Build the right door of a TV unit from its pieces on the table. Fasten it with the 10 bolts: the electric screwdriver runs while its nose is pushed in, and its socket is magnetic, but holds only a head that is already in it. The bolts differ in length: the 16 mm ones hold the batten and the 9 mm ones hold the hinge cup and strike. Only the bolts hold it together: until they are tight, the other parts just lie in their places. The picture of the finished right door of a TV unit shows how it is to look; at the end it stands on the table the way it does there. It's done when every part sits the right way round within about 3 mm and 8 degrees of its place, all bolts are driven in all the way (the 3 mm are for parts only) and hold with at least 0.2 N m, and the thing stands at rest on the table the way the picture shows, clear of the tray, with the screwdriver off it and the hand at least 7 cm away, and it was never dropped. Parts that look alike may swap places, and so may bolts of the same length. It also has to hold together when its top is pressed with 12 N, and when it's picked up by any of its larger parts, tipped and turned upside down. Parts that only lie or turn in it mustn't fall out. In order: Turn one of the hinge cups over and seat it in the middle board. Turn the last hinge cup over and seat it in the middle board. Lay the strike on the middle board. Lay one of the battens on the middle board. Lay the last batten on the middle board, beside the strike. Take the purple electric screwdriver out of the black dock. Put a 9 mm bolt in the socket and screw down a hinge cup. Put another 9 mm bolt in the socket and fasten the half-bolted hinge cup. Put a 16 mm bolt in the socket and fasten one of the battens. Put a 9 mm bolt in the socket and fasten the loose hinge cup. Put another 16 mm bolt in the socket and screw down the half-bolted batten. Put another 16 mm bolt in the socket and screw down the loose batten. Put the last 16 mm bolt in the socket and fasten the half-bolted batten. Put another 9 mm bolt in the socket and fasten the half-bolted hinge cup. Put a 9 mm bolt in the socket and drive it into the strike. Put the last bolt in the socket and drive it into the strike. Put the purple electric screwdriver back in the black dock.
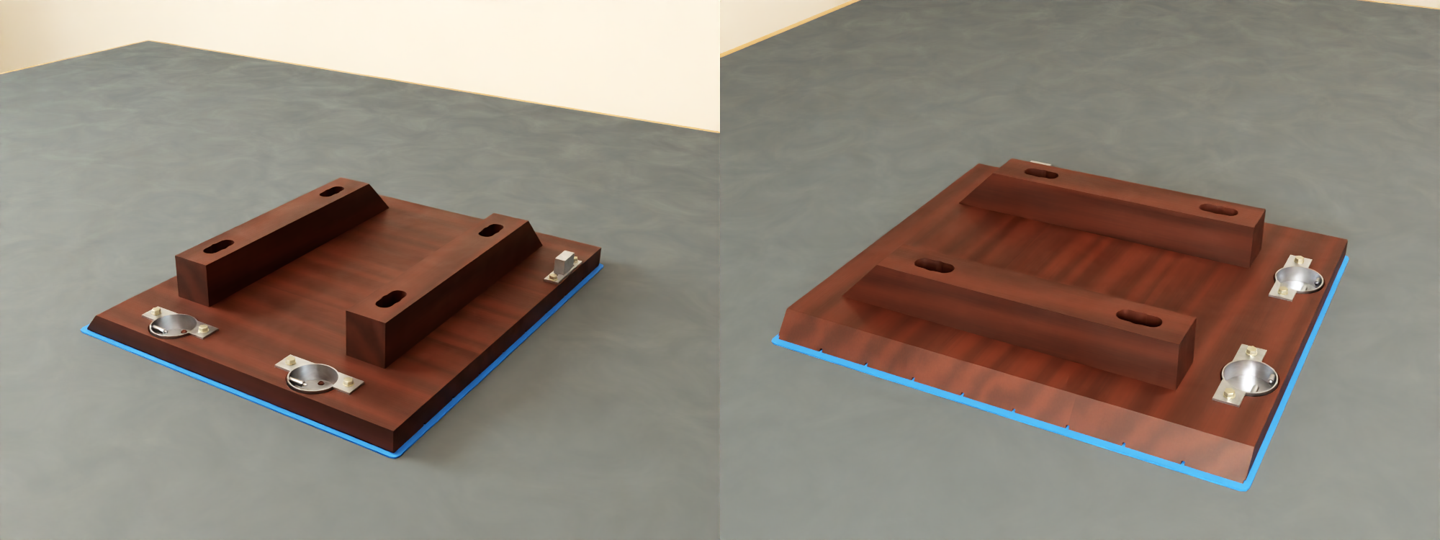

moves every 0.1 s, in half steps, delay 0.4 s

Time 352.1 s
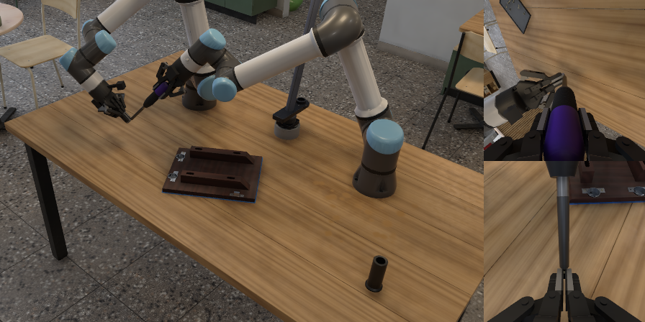C536 R403753653564576489483500401002 L435722648433574510557559443031

L500500500506494499500
hold
hold
hold
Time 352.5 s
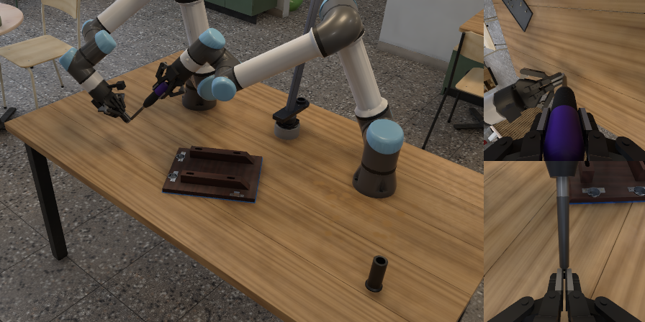C536 R403753653564576489483500401002 L435722648433574509562562451031

hold
hold
hold
hold
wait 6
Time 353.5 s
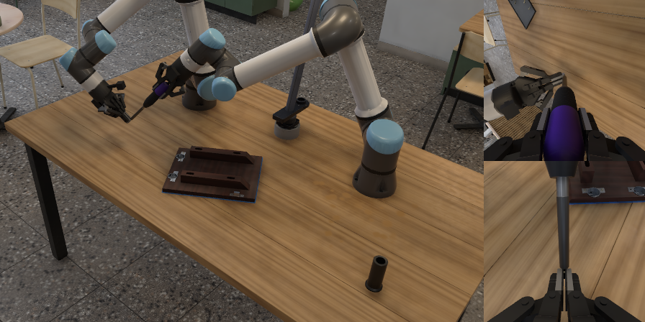C536 R403753653564576489483500401002 L435722648433574509563563454031

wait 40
R500502500500500500514
R500502500500500500507
hold
hold
hold
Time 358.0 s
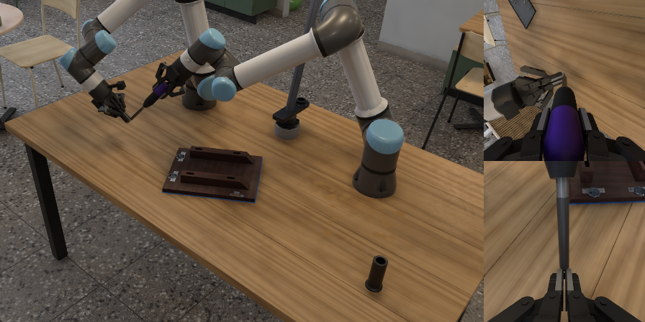C536 R403753653564576489483500401002 L435722648433574509563563454031

hold
hold
hold
hold
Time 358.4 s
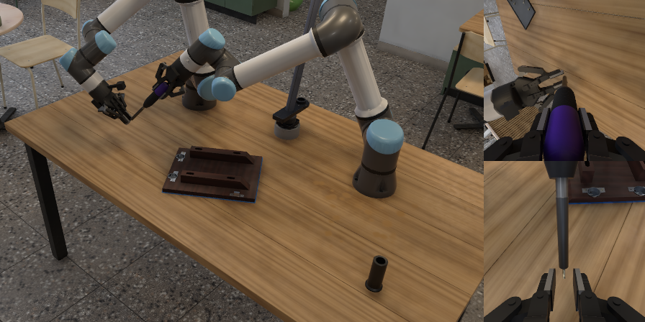C536 R403753653564576489483500401020 L435722648434574509563562454031

hold
hold
R496504502
R490508502
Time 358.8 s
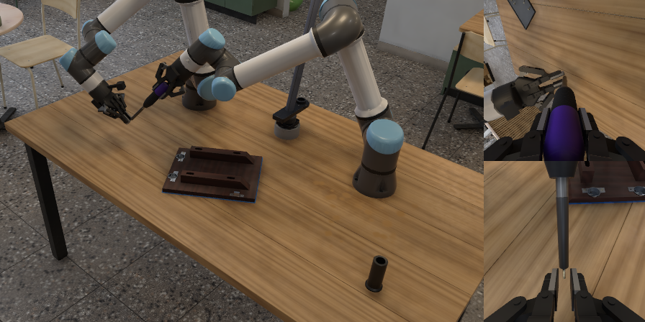C536 R403753653564576489483500401013 L435722648434574509563562454031

R484510503500502500500 L504496500
R477508508503506501500 L512490497500500500500
R474504521507516501500 L524482489500498496500
R475502536511530504500 L537476481501494484500
R475502551517544508500 L556470472502486471500
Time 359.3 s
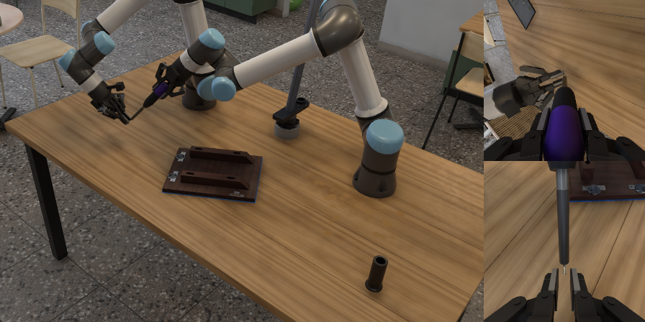C536 R402754653564576489483500401013 L435722648434574509563562454031

R476506562524554509500 L571470463501480460500
R482510566524558509500 L579474453500478452500
R483512569525560511503 L582478445502476446500
R481514573527562510500 L587476445501476445500
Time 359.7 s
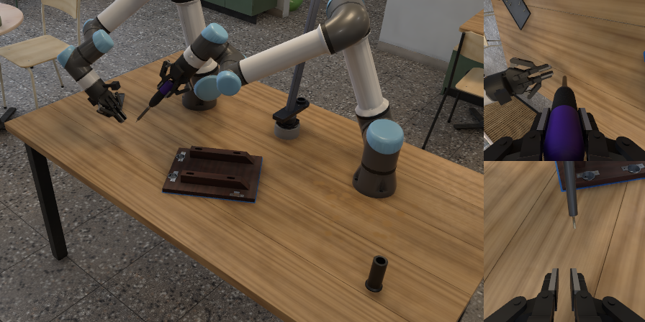C536 R397755658562577484471504404013 L440719646437578508567559456031

R480516571527562510495 L579484453501478449500
R481518573527564510500 L564494462501482458500
R481518573527562510500 L546514475501488469500
R481518573528562509500 L526528484499492483500
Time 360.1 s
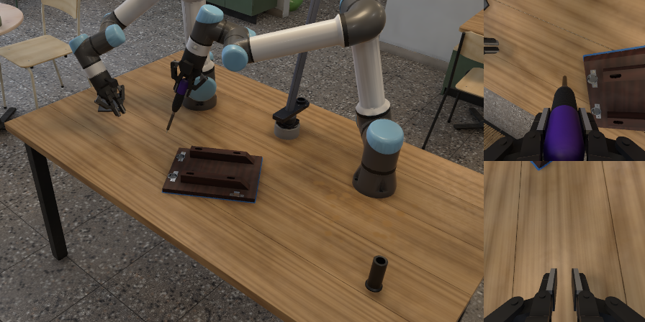C536 R392758674546585474429517431016 L458713634471596501591528471031

R482516570528560509500 L509534491498496492500
R483516574527562512500 L501530497
R483514574527562512500 L497520499
R481512573528564509500
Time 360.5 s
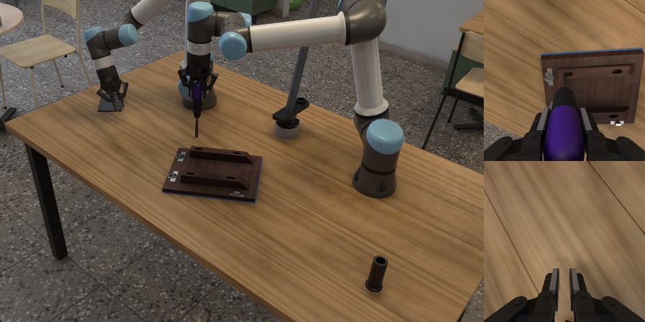C536 R389761687530591472407521470012 L470713628496600500598504481031

R478512572528562509500
R482514566527556510500 L500498500
R485514558522550510500
R489510543516536506500
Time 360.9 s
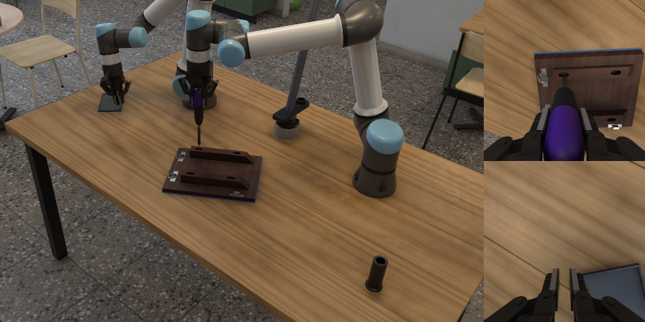C536 R385765705511598482404515525012 L471719626499600499599500483031

R493506527512522503500
R497502512507510501500
hold
R500500500
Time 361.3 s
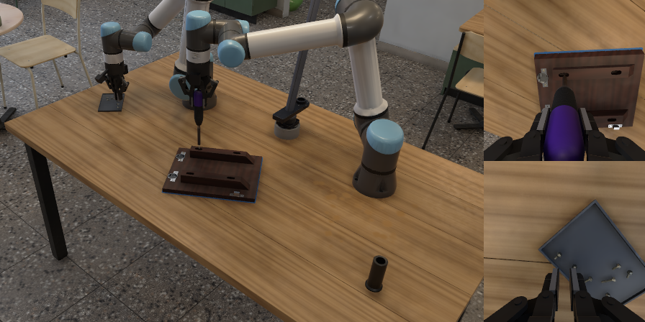C536 R381767718501600496421503562012 L471719626499600499599501483031

hold
hold
hold
hold
hold
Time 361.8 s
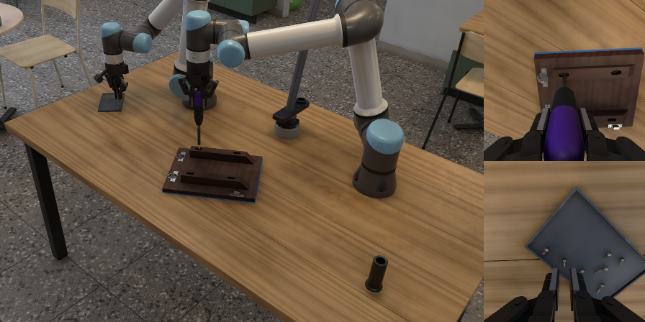C536 R380768721500600500426500567012 L471719626499600499599501483031

hold
hold
hold
hold
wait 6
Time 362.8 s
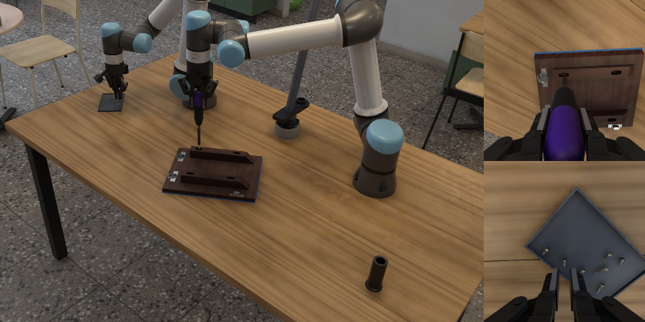C536 R380768721500600500426500567012 L471719626499600499599501483031

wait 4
L500502500
L499508503
L497514503
L499514503
L500512500
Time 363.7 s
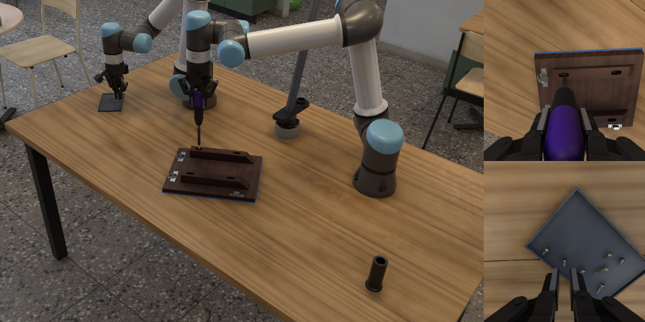C536 R380768721500600500426500567012 L471720626499600499599501483031

L500510500
L500508500
L500504500
L500502500
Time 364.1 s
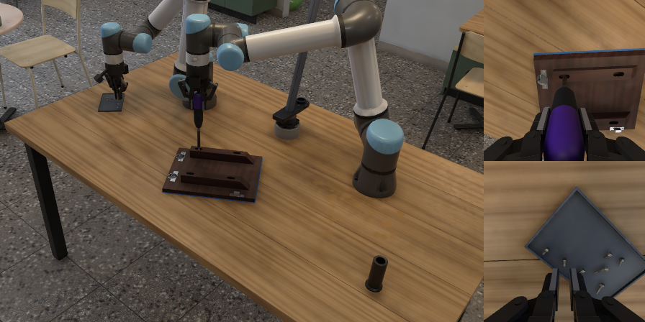C536 R380768721500600500426500567012 L471723627499600499599500483031

L500504500
L500504500
L500504500
L500504500
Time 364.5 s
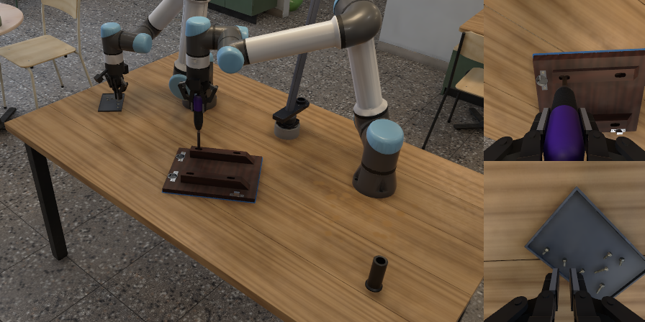C536 R380768721500600500426500567012 L471725627499600499599501483031

L500504500
L500504500
L500504500
L500504500
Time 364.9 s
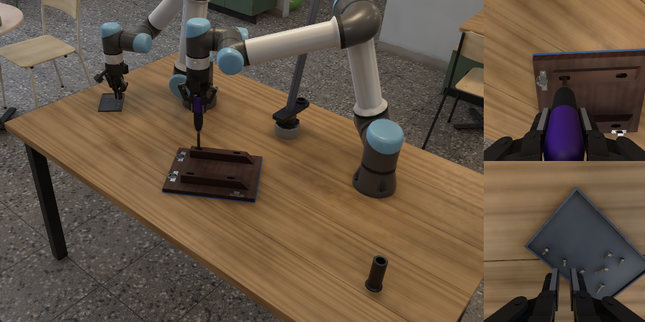C536 R380768721500600500426500567012 L471726627499600499599501483031

L500504500
hold
hold
hold
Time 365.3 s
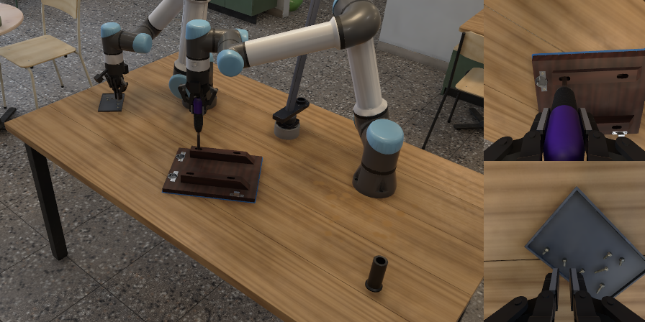C536 R380768721500600500426500567012 L471727627499600499599501483031

hold
hold
hold
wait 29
L500502500
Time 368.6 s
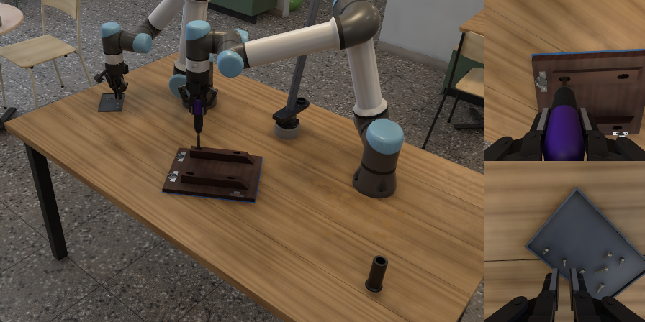C536 R380768721500600500426500567012 L471728627499600499599501483031

L500508500
L500512500
L500512500
L500512500
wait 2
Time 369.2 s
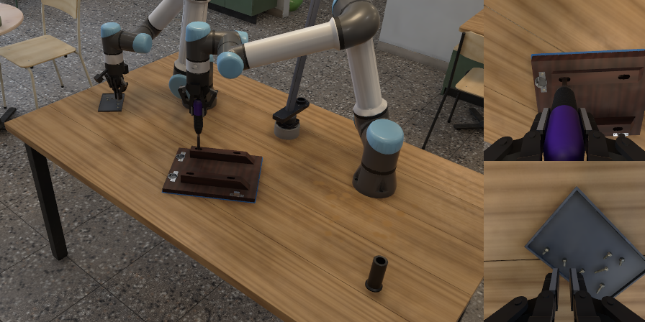C536 R380768721500600500426500567012 L471729627499600499599501483031

hold
hold
L502510499
L502512499
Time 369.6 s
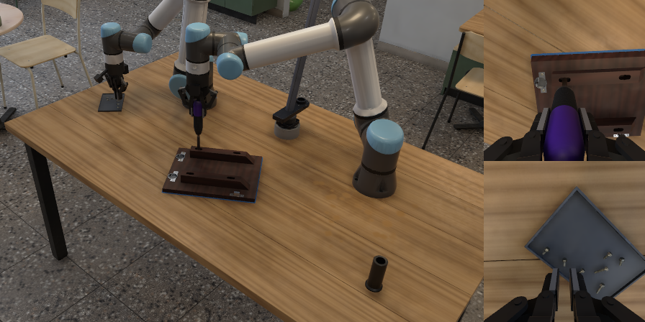C536 R380768721500600500426500567012 L471729627499600499599500483031

R499504498
R496512495 L500512500
R494516492
R491518491
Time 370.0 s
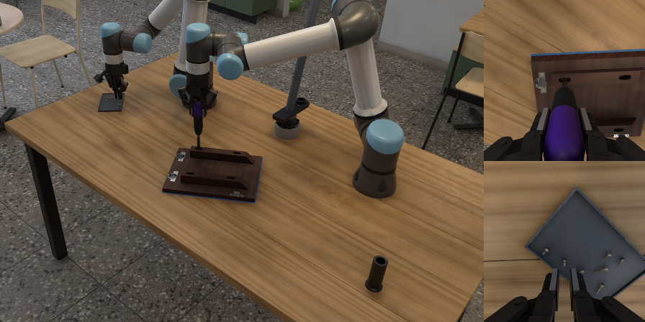C536 R380768721500600500426500567012 L471730627499600499599501483031

R494516492
R497514493 L500512500
R498512496
R497510499
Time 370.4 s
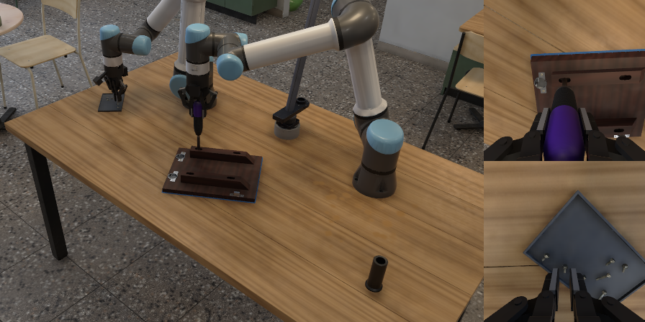C536 R379770720500600500426500567012 L471730627499600499599500483031

hold
R500502500 L502512499
R500500500501500502496
hold
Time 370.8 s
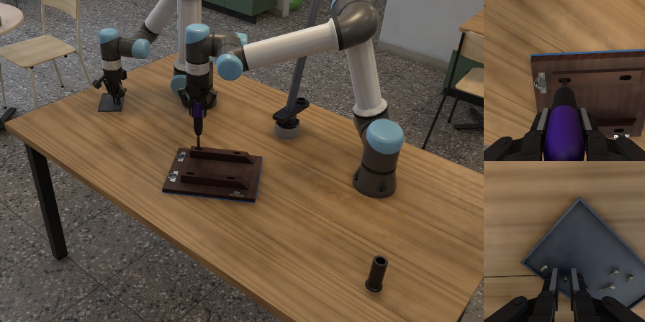C536 R379773718500600500426500567012 L471730627500600499599500483031

R500502500
R501502502500500500497
R501502502 L500512500
R500502500
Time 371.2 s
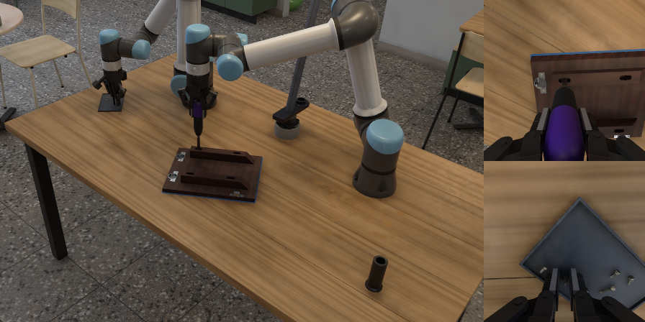C536 R379774718500600501426499567006 L471730627499600499599500483031

hold
L503512501
hold
R499510498499500498507
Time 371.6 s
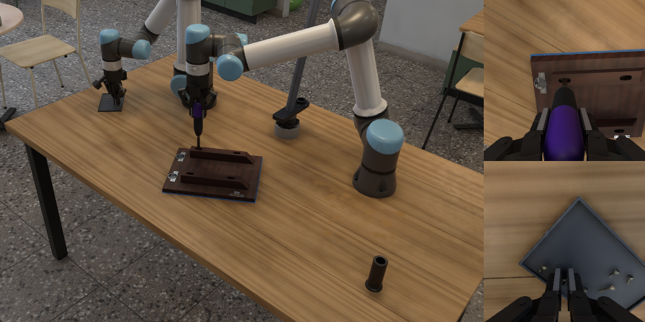C536 R379774719500600501426499567006 L471731627500600499599500483031

R494510496 L500512500
R500500500500500500500
hold
hold
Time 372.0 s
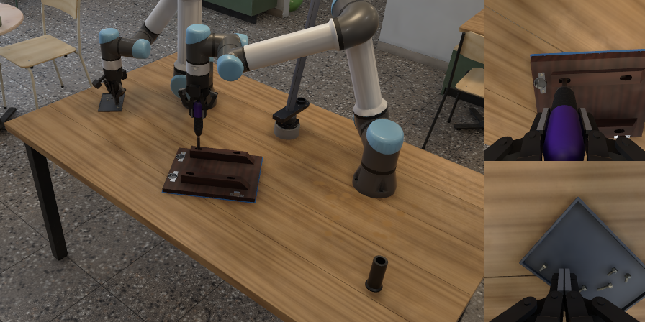C536 R378773719499600501426499567000 L471731627499600499599501483031

R500500500
hold
R500500500500500500497
R500500500 L502512499
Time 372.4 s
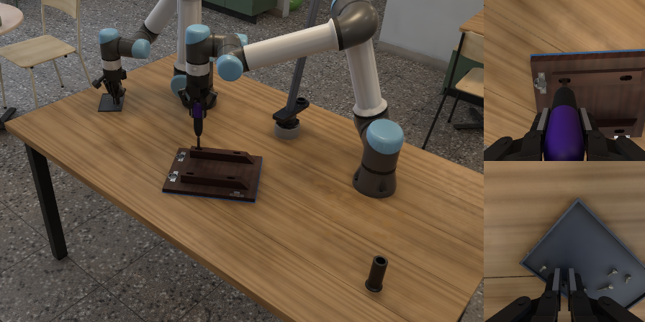C536 R378773719500600501426499567007 L471731627499600499599500483031

hold
hold
L500514500
hold
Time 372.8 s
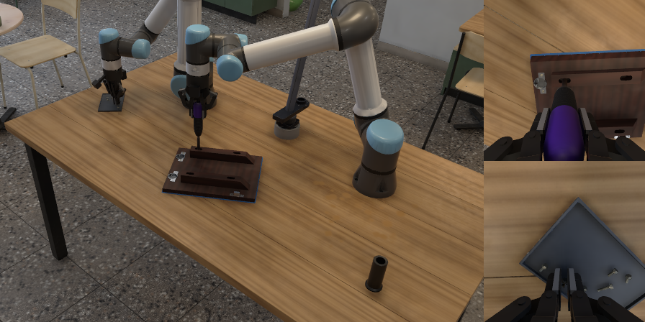C536 R378773719500600501426499567006 L471731627499600499599500483031

hold
hold
hold
hold
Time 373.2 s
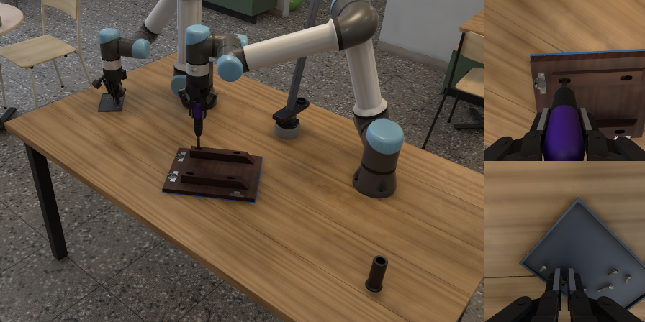C536 R378773719500600501426499567006 L471731627499600499599500483031

hold
hold
hold
hold
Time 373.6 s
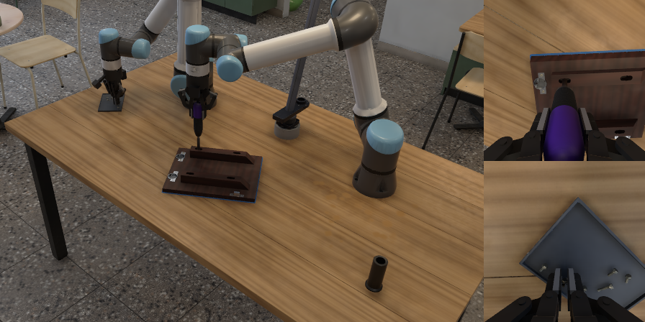C536 R378773719500600501426499567006 L471731627500600499599500483031

hold
L503512501
hold
hold
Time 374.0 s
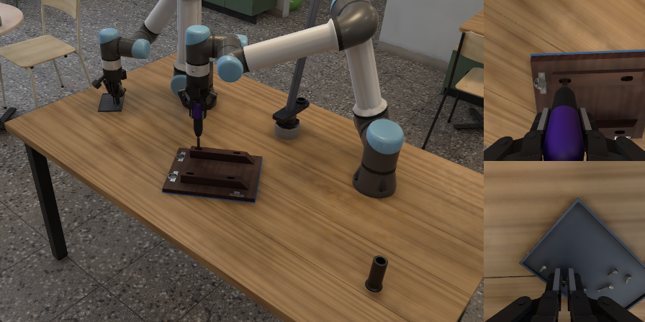C536 R378773719500600501426499567006 L470731627499600499599501483031

hold
hold
hold
hold
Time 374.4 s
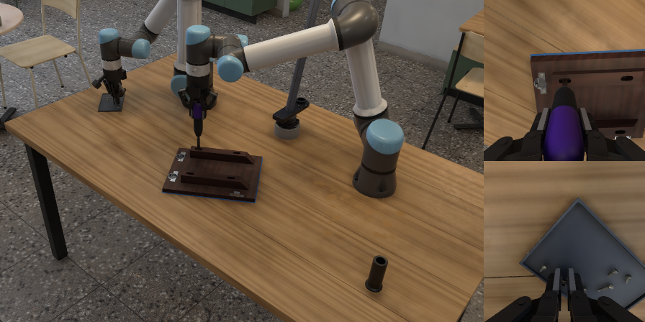C536 R378773719500600501426499567006 L471731627499600499599501483031

hold
hold
hold
hold
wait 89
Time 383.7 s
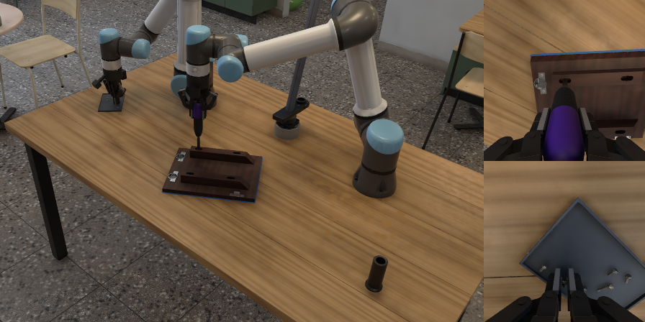C536 R378773719500600501426499567006 L471731627499600499599501483031

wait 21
R498500501
R493500499 L502506499
R488502497 L500502500
R484502494 L500500500
R486502493 L500500500
R489500494
R494502496
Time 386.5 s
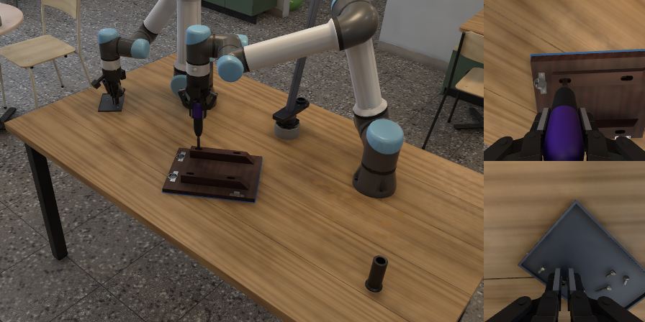C536 R377773718500600501426499567006 L471731627499600499599501483031

R497504499
R499504498498500501506
hold
R500500500
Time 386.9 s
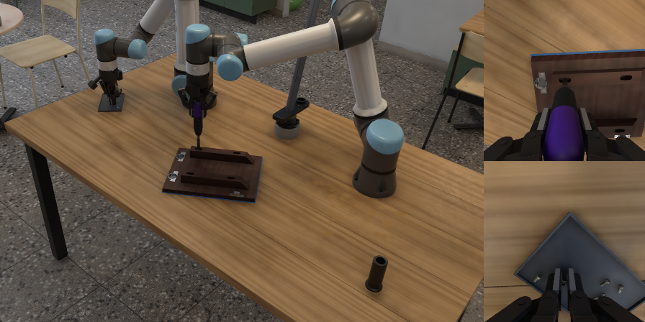C536 R374773717500600501426499567006 L470730627499600499599501483031

hold
hold
hold
hold
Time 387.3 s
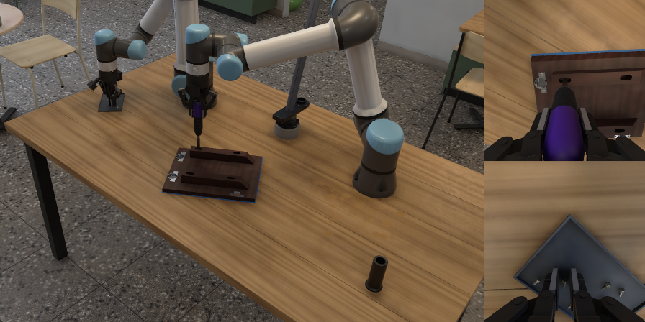C536 R374774717500600500426500567012 L470730627499600499599501483031

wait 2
R503498503
R505494506
R509488509
R512486512500500500503
R512488512500500500503
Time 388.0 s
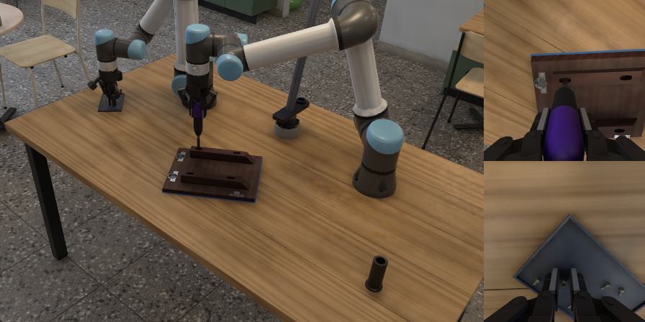C536 R374774717500600500426500567012 L470730627499600499599501483031

R509494509502500499495
hold
hold
R500500500
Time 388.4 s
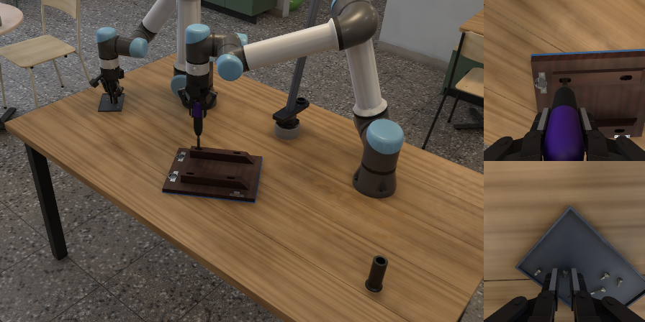C536 R376772719499600500426500567016 L470730627499600499599501483031

hold
hold
hold
hold
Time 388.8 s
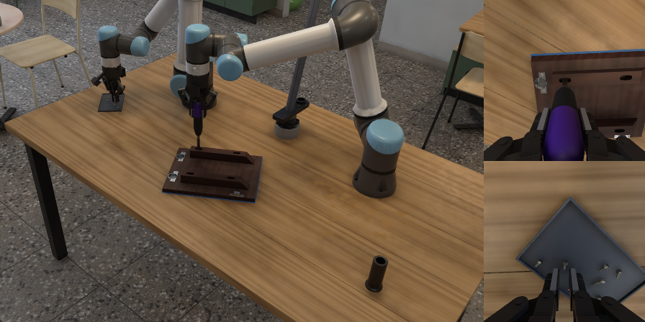C536 R377771720500600501426499567011 L470730627499600499599501483031

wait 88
L500504500
L500508500
L500510500
L500510500
hold
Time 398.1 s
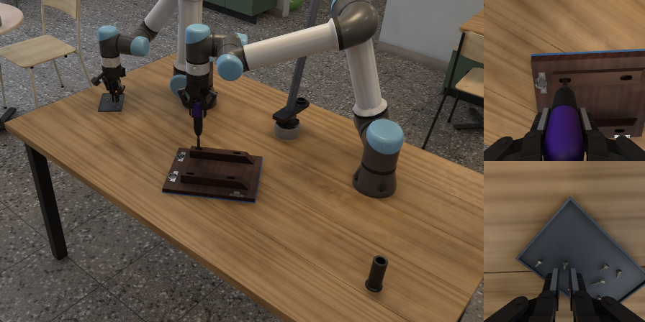C536 R377771720500600501426499567011 L470730627499600499599501483031

L500508500
hold
hold
hold
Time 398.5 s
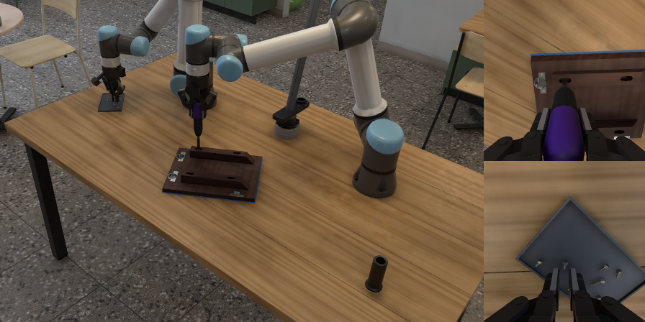C536 R377771720500600501426499567011 L470731627499600499599500484031

L500508500
R500500500500500500503 L500510500
R501504502500506500500
R502506504500514500495 L500510500
R503508501500514500500 L500512500
R502510499500510500500
R500510500
